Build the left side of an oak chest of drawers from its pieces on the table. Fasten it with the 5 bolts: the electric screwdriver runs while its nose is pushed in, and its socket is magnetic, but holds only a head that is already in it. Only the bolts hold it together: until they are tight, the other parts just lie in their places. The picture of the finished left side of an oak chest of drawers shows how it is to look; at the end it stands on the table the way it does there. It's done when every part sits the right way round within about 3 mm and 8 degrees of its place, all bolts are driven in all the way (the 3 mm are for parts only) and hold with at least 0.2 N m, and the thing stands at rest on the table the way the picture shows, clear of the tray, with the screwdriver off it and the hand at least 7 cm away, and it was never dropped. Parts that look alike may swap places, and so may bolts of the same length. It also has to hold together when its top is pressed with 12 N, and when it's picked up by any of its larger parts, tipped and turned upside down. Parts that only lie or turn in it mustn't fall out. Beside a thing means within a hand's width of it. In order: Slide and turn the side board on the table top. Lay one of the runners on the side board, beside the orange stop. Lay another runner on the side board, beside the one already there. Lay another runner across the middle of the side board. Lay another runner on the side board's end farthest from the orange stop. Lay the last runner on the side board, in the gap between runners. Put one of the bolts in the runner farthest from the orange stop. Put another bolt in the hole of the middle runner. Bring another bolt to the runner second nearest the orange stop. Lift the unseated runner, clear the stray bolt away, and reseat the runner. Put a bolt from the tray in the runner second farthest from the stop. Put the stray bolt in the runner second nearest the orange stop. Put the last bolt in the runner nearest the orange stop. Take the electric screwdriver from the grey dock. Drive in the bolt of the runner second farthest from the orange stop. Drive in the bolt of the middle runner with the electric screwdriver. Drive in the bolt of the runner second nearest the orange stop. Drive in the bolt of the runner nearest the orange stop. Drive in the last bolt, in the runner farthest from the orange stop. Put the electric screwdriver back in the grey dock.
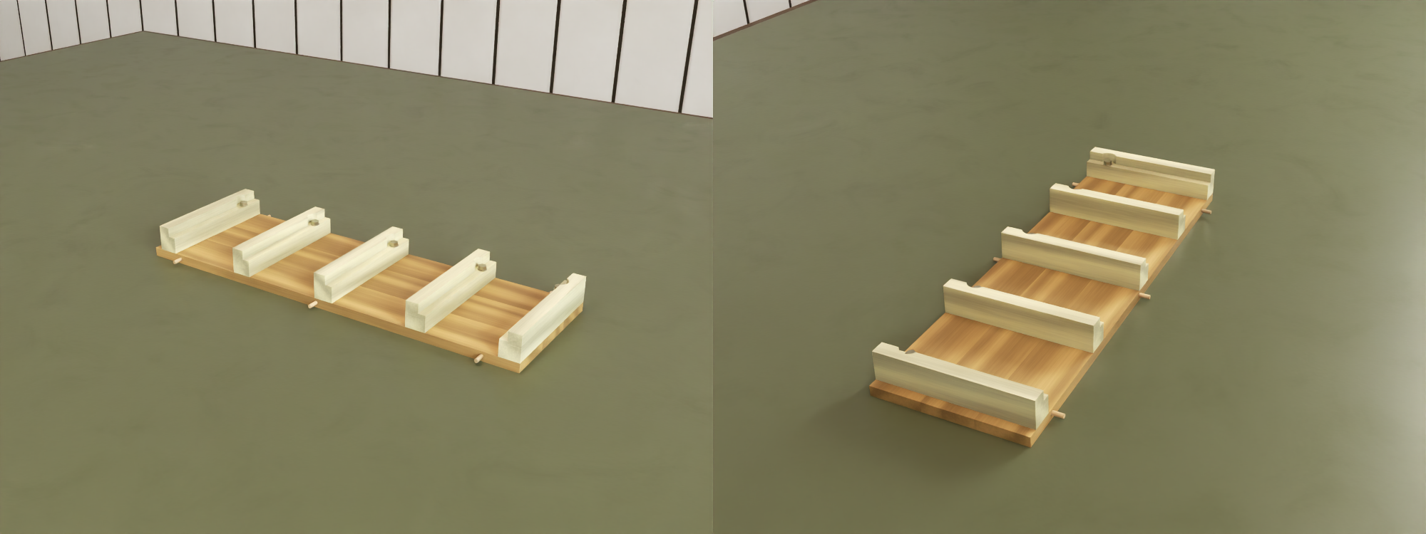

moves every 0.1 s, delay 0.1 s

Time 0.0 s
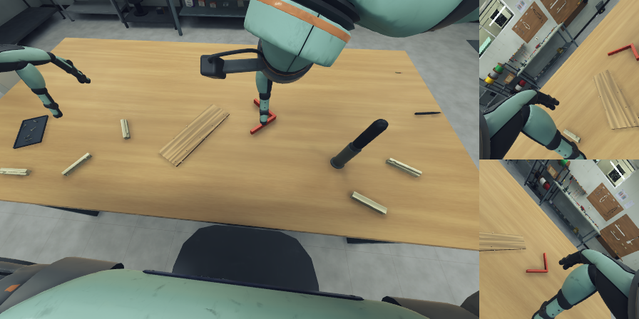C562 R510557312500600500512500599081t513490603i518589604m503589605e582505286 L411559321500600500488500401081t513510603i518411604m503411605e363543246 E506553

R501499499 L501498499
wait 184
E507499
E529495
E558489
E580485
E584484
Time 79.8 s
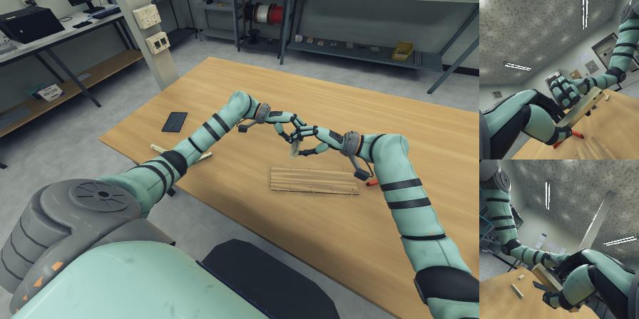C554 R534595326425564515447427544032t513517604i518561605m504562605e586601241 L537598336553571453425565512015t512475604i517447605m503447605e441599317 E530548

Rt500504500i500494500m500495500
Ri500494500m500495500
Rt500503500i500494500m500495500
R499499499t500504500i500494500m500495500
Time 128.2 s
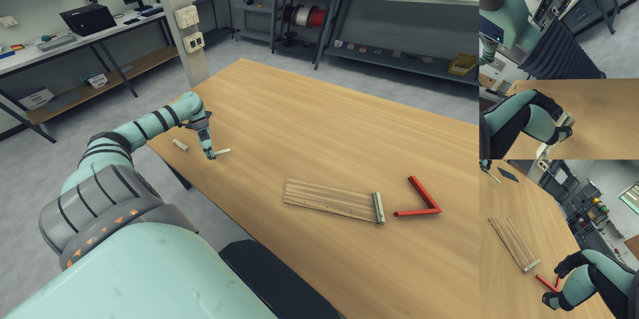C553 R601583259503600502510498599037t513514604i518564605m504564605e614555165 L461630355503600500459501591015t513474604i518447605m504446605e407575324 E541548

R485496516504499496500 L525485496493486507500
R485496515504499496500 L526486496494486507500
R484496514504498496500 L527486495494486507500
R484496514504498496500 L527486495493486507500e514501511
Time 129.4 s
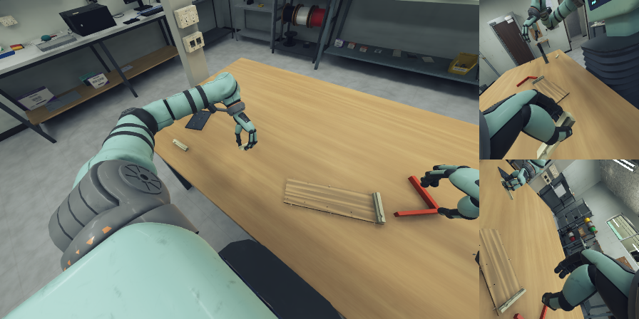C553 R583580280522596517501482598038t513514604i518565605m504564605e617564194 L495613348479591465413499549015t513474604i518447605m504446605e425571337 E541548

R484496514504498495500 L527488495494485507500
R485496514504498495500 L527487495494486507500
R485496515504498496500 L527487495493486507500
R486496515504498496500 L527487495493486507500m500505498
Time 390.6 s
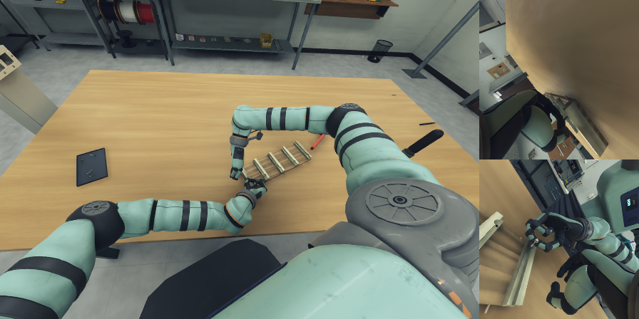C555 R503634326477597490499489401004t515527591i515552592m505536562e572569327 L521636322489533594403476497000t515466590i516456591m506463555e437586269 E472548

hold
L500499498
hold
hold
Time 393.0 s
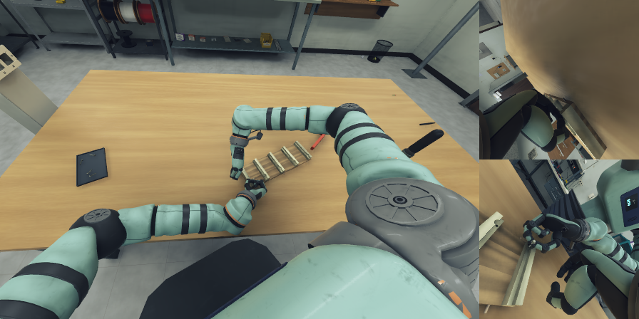C555 R503634326477597490499489401004t515527591i515552592m505536563e572569327 L521637322489533594403476497000t515466590i516457591m506463557e437590266 E472548

Lt500499500
Lt500501500i500499500
Lt500502500i500498500
Lt500503500
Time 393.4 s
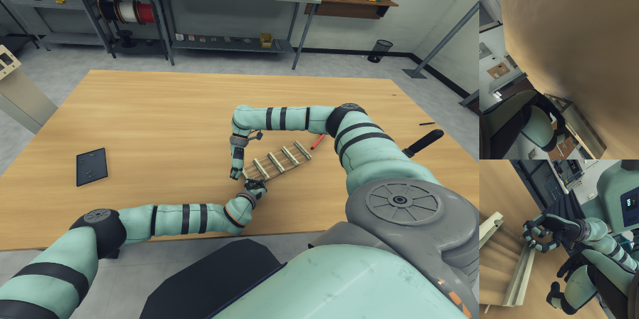C555 R503634326477597490499489401004t515527591i515552592m505536563e572569327 L521637323489533594403476497000t515466590i516456591m506463557e437590266 E472548

Lt500502500i500497500m500500502
Lm500500503
L499498498m500500504
L498498498m500500503
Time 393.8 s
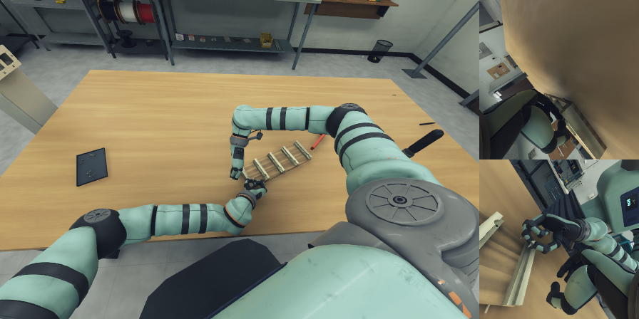C555 R503634326477597490499489401004t515527591i515552592m505536563e572569327 L521637322489533594403476497000t515469590i516453591m506463559e437590266 E472548

L498499498m500500503
L498498498
L499498498
Lt500504500i499496500
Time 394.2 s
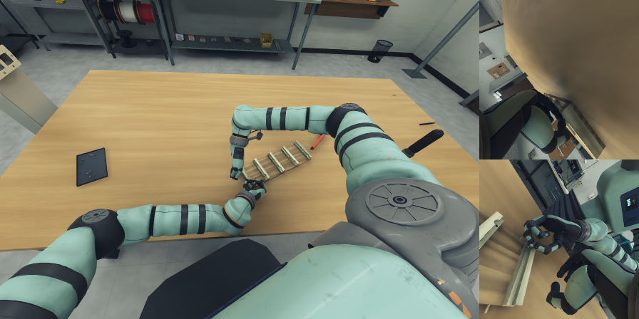C555 R503634326477597490499489401004t515527591i515552592m505536563e572569327 L521637322489533594403476497000t515469590i516453591m506463562e436590266 E472548

L500498499
L501496499
L501492497
L500488495
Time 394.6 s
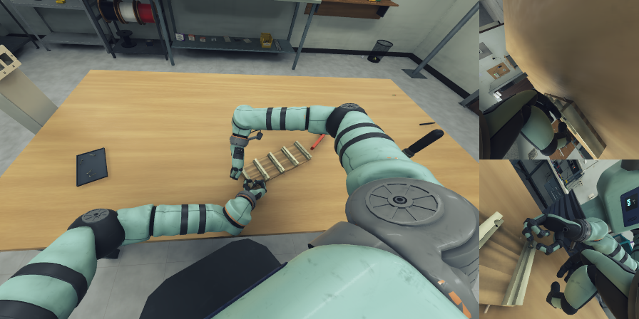C555 R503634326477597490499489401004t515527591i515552592m505536563e572569327 L521636322489533594403476497003t515472590i515449591m506463562e436590266 E472548

L500484494
L500482495
L500485497
L500490497
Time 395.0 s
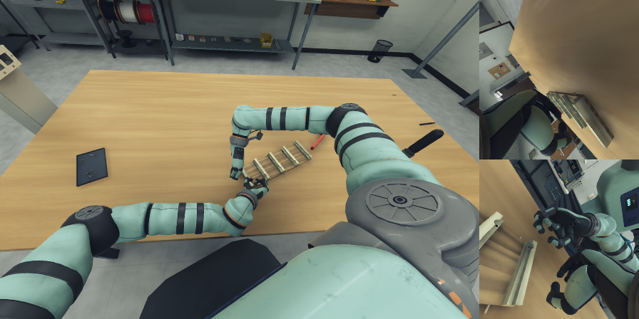C555 R503634326477597490499489401004t515527591i515552592m505536563e572569327 L521630320489533594403476497004t515472590i515449591m506463562e435588267 E472548

L500494498
hold
hold
hold
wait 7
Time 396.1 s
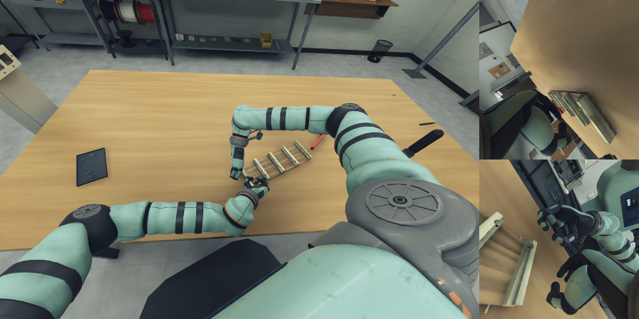C555 R503634326477597490499489401004t515527591i515552592m505536563e572569327 L521628320489533594403476497004t515472590i515449591m506463562e434588268 E472548

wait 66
E509500
E533500
E564500
E591500
R499499499 E602500
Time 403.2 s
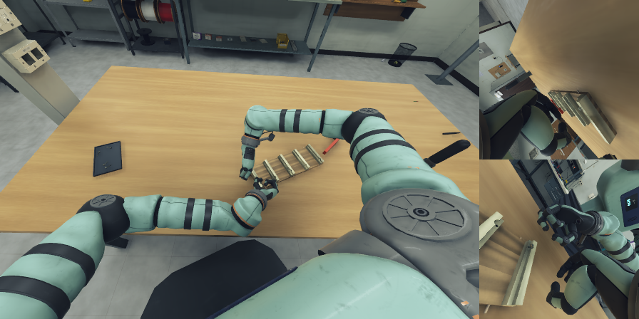C555 R514634325476597493487489401004t515527591i515552592m505536563e583568317 L532628316500533594403476509004t515472590i515449591m506463562e439587275 E478548

E592500
E564500
hold
hold
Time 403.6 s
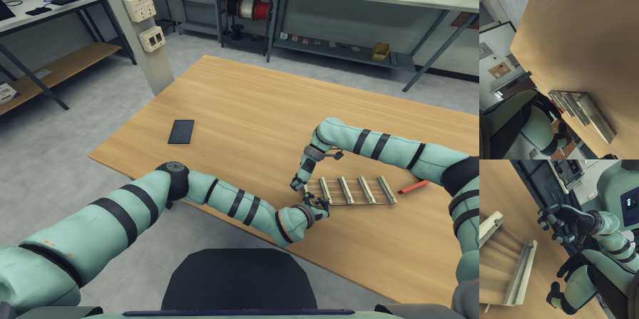C556 R551634310475597503448489415004t515527591i515552592m505536563e611568275 L564628295539533586415476547004t515472590i515449591m506463562e462587295 E503548

hold
hold
hold
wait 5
R498497499 L500498500
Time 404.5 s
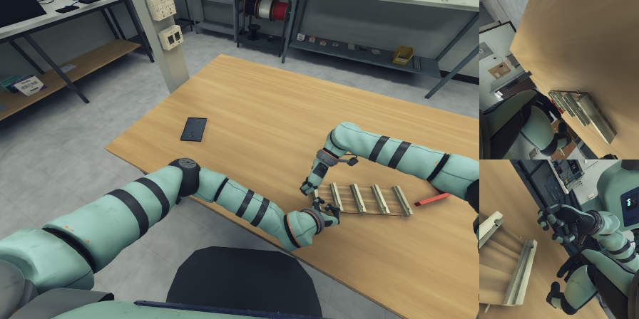C556 R553634309475597504446489417004t515527591i515552592m505536563e613568272 L566628293541533585416476550004t515472590i515449591m506463562e464587296 E504548

R495495501 L504496500
R490492504 L510492502
R482488508 L518487505
R474483512 L526483507
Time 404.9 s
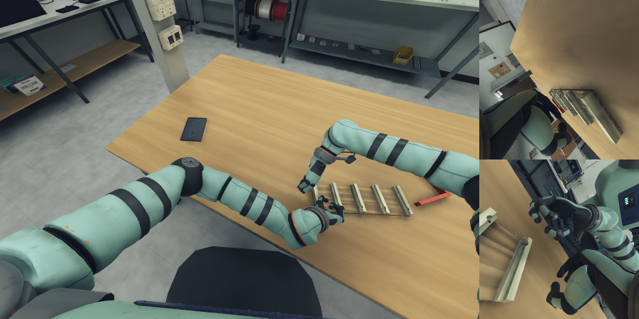C556 R549631311475597504446489417004t515527591i515552592m505536563e610568275 L571625295541533585416476549004t515472590i515449591m506463562e468585295 E504548

R468479516 L534478508e531478496
R466478518 L535475509
R469478516500502500500 L527476510498498499500
R476479512500506500500 L514479509496496498500
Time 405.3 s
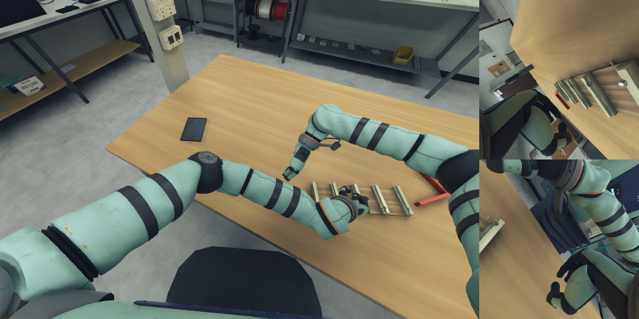C556 R537623318475597503446489417004t515527591i515552592m505536563e603566282 L584617298540534585416476549004t515472590i515449591m506463562e478578293 E504548

R487481506499510500500 L495482508495494498500e498489507
R497484502498513500500e508490497 L478484507493492497500e486489515
R505485499498515499500 L465487506490490496500
R510486497498517499500 L457488506489489496500e463515513
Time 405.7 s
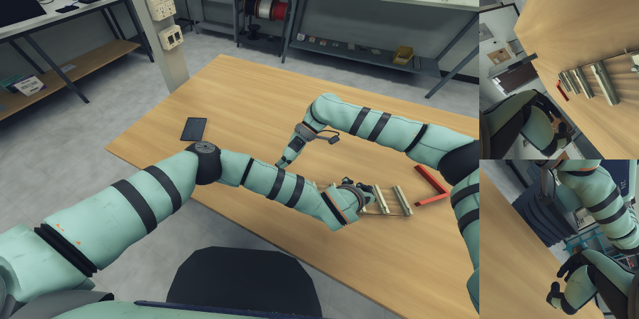C556 R533616321477597505433488427004t515528591i515552592m505536563e602562285 L580610302533541585411484542004t515472590i515449591m506463562e478573296 E504548

R511487496498517499500 L454488506490488496500
R511487496498517499500 L454488506490487496500
R510488496497518499500 L454489507489487496500e464512507
R510488496497518499500 L454490507489488496500
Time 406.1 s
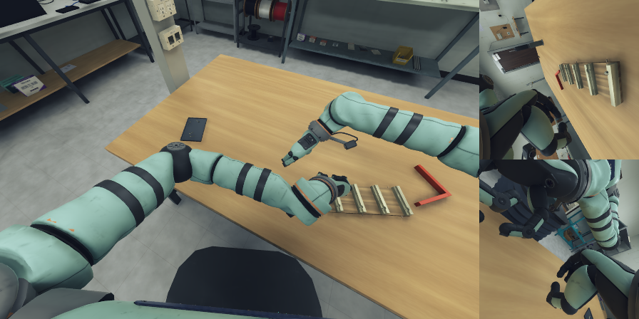C556 R538610320480598508415487448004t515528591i515552592m505536563e611558278 L560606306521554582404496527004t515472590i515449591m506463562e462579301 E504548

R511487496497517499500 L454489505489488496500
R511486496497517500500 L454488505489487496500
R510487496498517499500 L455489506490487496500e466507498
R510488497498517499500 L455489506490487496500
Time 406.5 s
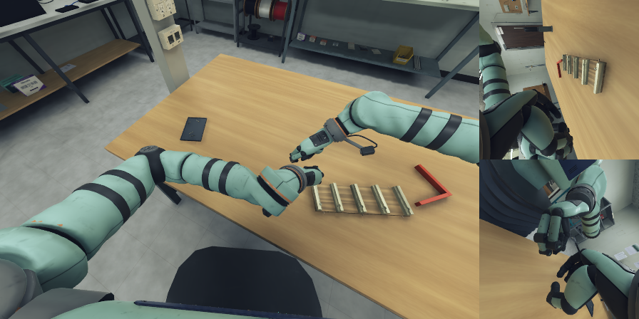C556 R543605318484598509404487474004t515528591i515552592m505536563e618552270 L540601309510567574401505509004t515472590i515449591m506463562e446584303 E504548

R510488497497517499500 L454489506489487496500
R510488497497517499500 L455489506489488496500
R511487498498517499500 L455488507489488496500
R511487498498517499500 L455488507489487497500
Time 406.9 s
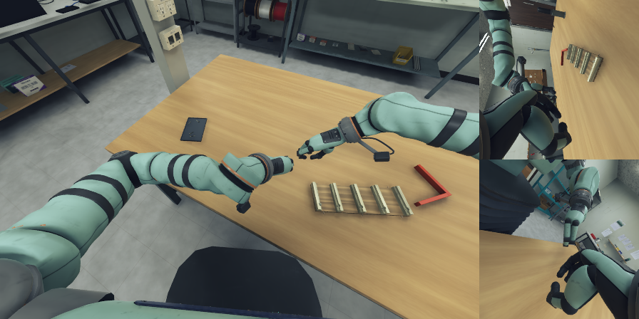C556 R549601317488599509401488501004t515528591i515552592m505536563e623546263 L520597312503578563401512490004t515472590i515449591m506463562e430586301 E504548

R510487497498517499500 L455488507489487497500e464490496
R510488496497518499500 L454488506489487496500
R510488496497517499500 L452488506489488496500
R510487496498517499500 L452490507489488497500
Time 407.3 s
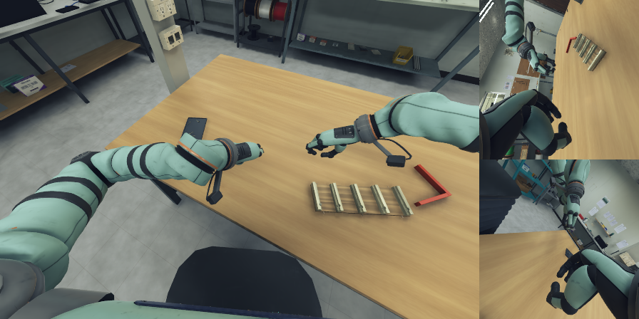C556 R554595316492599508405490528004t515528591i515552592m505536563e626540255 L500592315497588548406514470004t515472590i515449591m506463562e414583299 E504548

R510487496498517499500 L452491507489487496500
R511487496497517499500 L453490507489487496500
R511488496497517498500 L454490507488488497500
R511488497498518498500 L454490508488488497500e463479474
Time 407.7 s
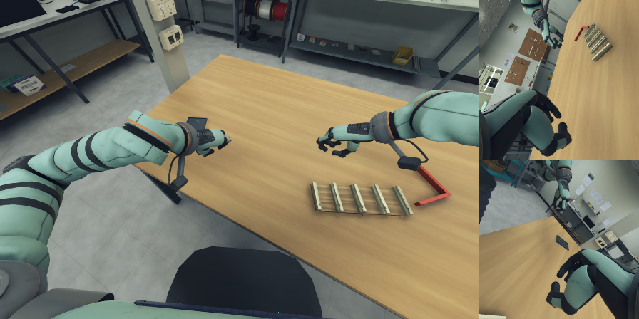C556 R559590315495600506415493553004t515528591i515552592m505536563e628533248 L480589319495595532414512451004t515472590i515449591m506463562e394575292 E504548

R511488497498518499500 L454489507489488496500
R511488496497517499500 L454489506489488496500
R511487497497517499500 L455490506489488496500
R510488498498516499500 L457491507490488496500e478480472
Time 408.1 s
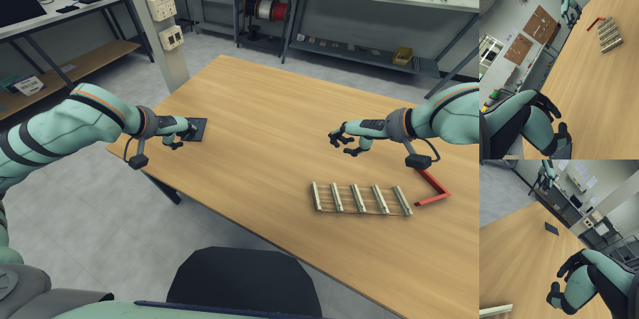C556 R564586314498600503433497574004t515528591i515552592m505536563e629529242 L460585322497599514425507435004t515472590i515449591m506463562e378565279 E504548

R508490497498514499500e499493494 L462495510491487497500
R507492498498511499500 L470501513493486496500
R505494499499507499500 L480507515496485496500
R503498498 L489513516498484496500
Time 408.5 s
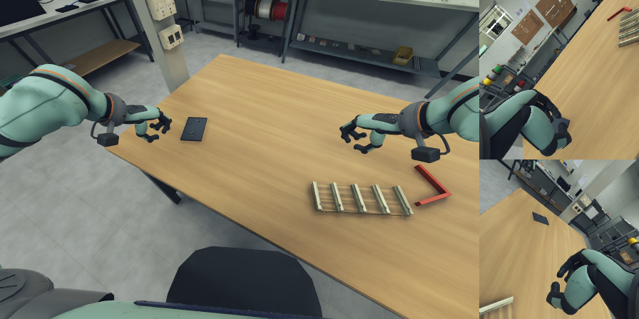C556 R568581313500600500449500586004t515528591i515552592m505536563e628525239 L445584327502600501440502420004t515472590i515449591m506463562e370557268 E504548

R501498499500501500500 L495515519499483496500
L498517521500483496500
L499517521501483497500
L499517520501482497500
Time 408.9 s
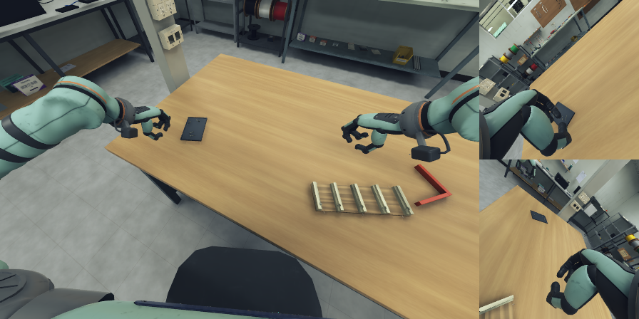C556 R568581313500600500450500587004t515528591i515552592m505536563e628525238 L443592336509600500463503407004t515472590i515449591m506463562e372562269 E504548

L499518519501482496500e511522509
L499518519501483496500
L499517520500483496500
L499517520500483496500
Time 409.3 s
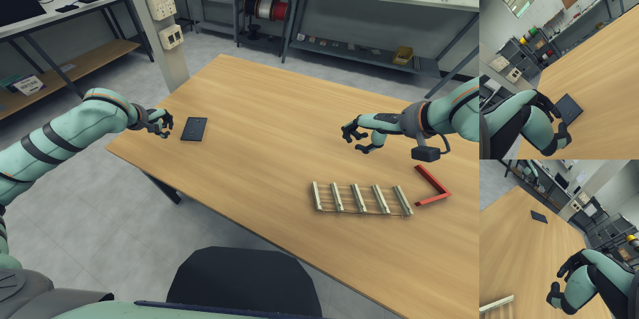C556 R568581313500600500450500587004t515528591i515552592m505536563e628525238 L442600345515599503489504401004t515472590i515449591m506463562e376570273 E504548

L499517520501483496500
L499517520501483496500
L498517520501483496500
L498517520501483496500
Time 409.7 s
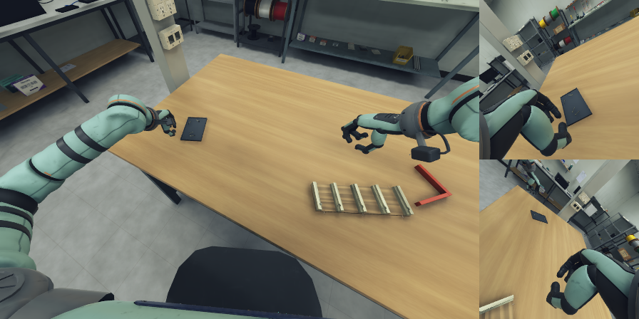C556 R568581313500600500450500587004t515528591i515552592m505536563e628525238 L442609356521597507518503402004t515472590i515449591m506463562e384580278 E504548

L499517520501483496500
L500518520501482496500
L500518521500482497500
L500518521500483497500
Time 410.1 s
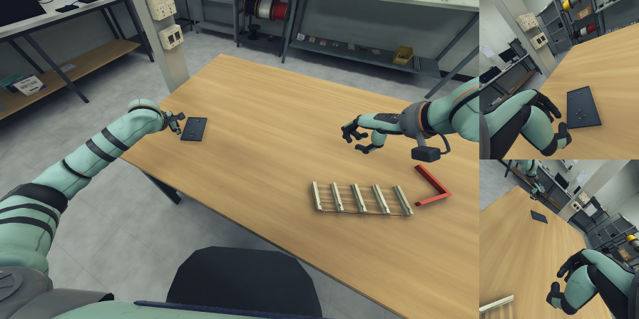C556 R568581313500600500450500587004t515528591i515552592m505536563e628525238 L441617364524596512541501409004t515472590i515449591m506463562e390585281 E504548

L499518521501483496500
L499518520501483496500
L499517519501484496500
L499517516501486497500
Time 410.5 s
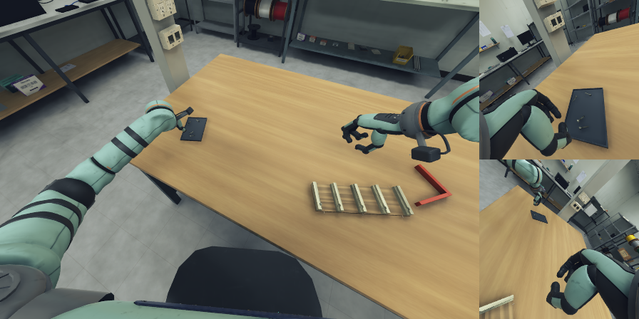C556 R568581313500600500450500587004t515528591i515552592m505536563e628525238 L440626374527595518563497422004t515472590i515449591m506463562e400590286 E504548

L500517512501490498500
L501516508501493499500
L501512503
L500506500
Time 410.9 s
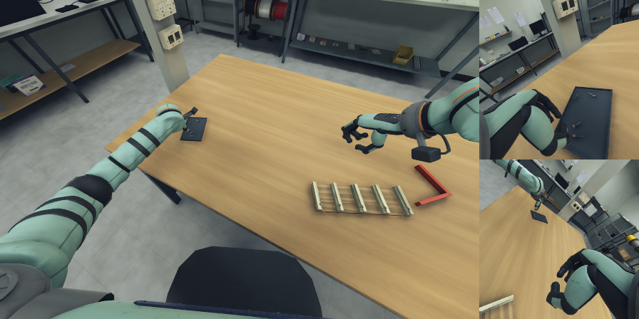C556 R568581312500600500450500587004t515528591i515552592m505536563e628525238 L440634379527594522573495432004t515472590i515449591m506463562e407593289 E504548

L499502499
hold
hold
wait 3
L500498499
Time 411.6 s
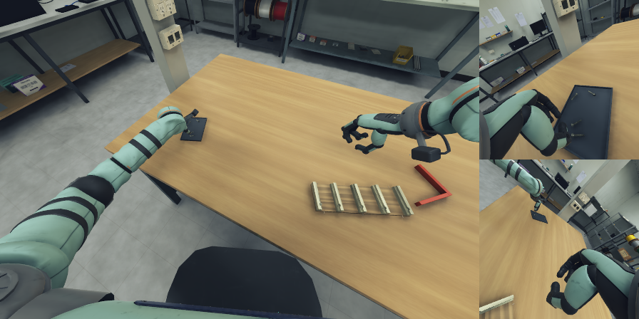C556 R568581313500600500450500587004t515528591i515552592m505536563e628525238 L440635380527594523573496432004t515472590i515449591m506463562e408593289 E504548

R500498499
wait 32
L500499500
L501501501500502500500
L502504502500504500500
L503508505500506500500
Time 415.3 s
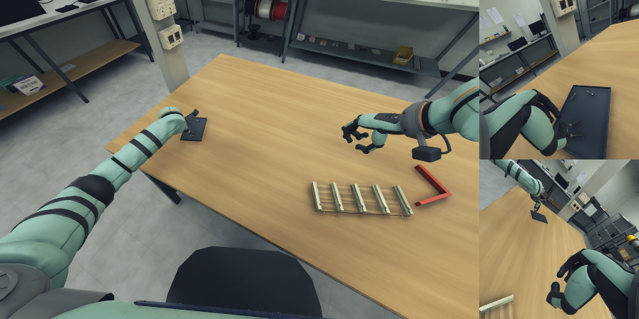C556 R568581313500600500450500587004t515528591i515552592m505536563e628525238 L441636380527594522572496430004t515472590i515449591m506463562e408593289 E504548

L504510507500507500500
L503511507500507500500
L502510504500505500500
L500507501
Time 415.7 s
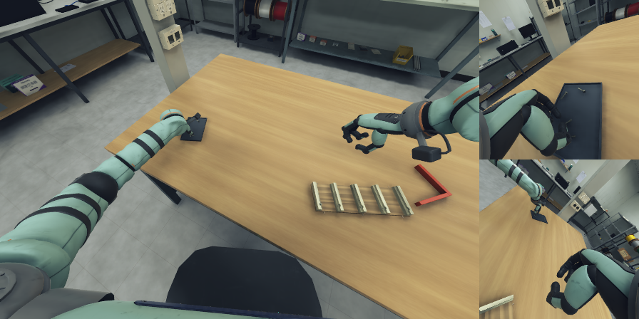C556 R568581313500600500450500587004t515528591i515552592m505536563e628525238 L442641383529594519564495424004t515472590i515449591m506463562e410592290 E504548

L499504500
L499502499
L500501498
hold
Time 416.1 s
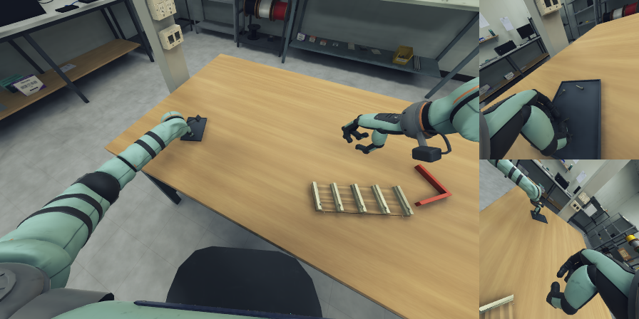C556 R568581313500600500450500587004t515528591i515552592m505536563e628525238 L442644384529594518564495423004t515472590i515449591m506463562e411593291 E504548

hold
hold
hold
hold
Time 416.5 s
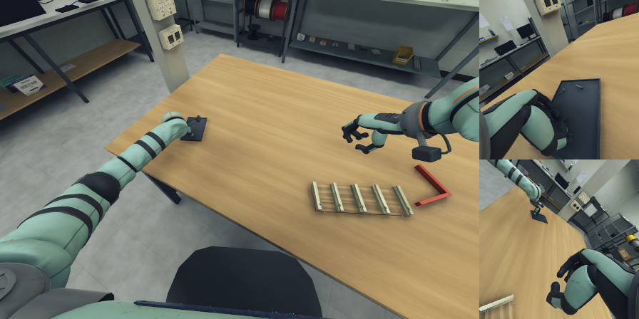C556 R568581313500600500450500587004t515528591i515552592m505536563e628525238 L443644383529594518564495423004t515472590i515449591m506463562e411593290 E504548

hold
L499500499
hold
L500501499
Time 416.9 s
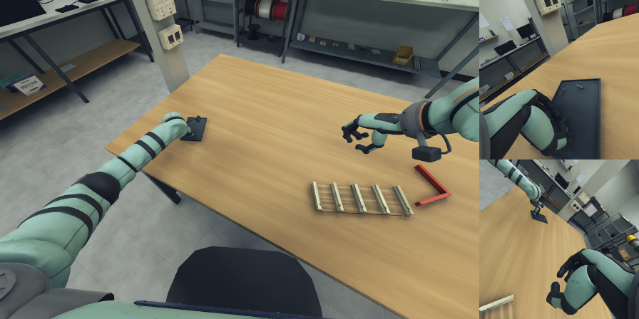C556 R568581313500600500450500587004t515528591i515552592m505536563e628525238 L442644384529594519564495423004t515472590i515449591m506463562e411593291 E504548

hold
Li500499501
Lt500494500i501504501
Li500504501
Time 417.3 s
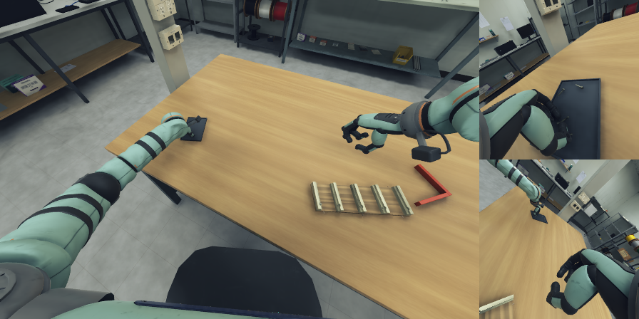C556 R568581313500600500450500587004t515528591i515552592m505536563e628525238 L442644384529594519564495423002t515471590i515450591m506463562e411593291 E504548

Li500504501
L500498498t500497500i500504500
L500499498t500498500i501504500
L500502499t500497500i501504500
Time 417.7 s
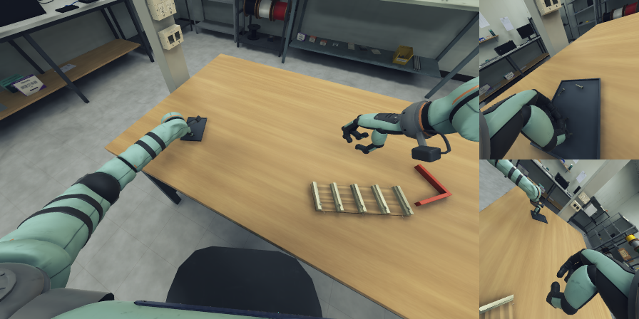C556 R568581313500600500450500587004t515528591i515552592m505536563e628525238 L442644383529594519564495423000t515466590i516454591m506463562e411593290 E504548

Lt500500499i500501500
Lt500498499i500502499m500500498
Lt500498498m500500497
Lt500497499i500503499
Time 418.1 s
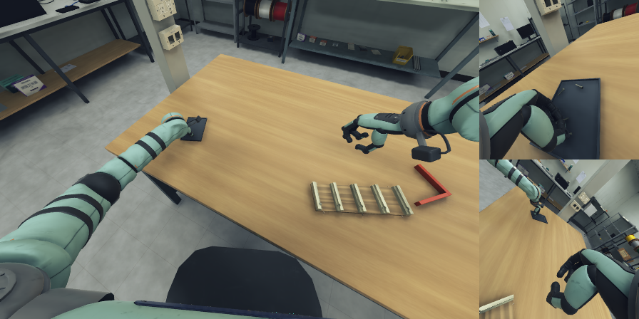C556 R568581313500600500450500587004t515528591i515552592m505536563e628525238 L442644384529594519564495423000t515466590i516456591m506463562e411593291 E504548

Lm500500497
Le518518491
Lm500500497
hold
